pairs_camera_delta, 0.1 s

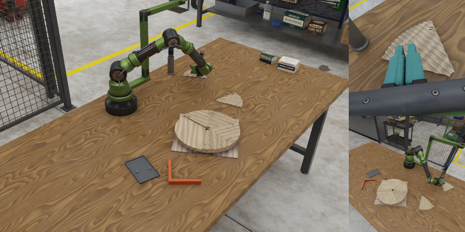R 121 -282 2197, -22 -11 97, 97 -14 20, 6. Camera 1079, 2 -82 -57

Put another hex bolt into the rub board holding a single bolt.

position x=-1 y=-22 z=+43 rotation rx=+3.5 ry=-5.6 rz=-1.9 grip=-2
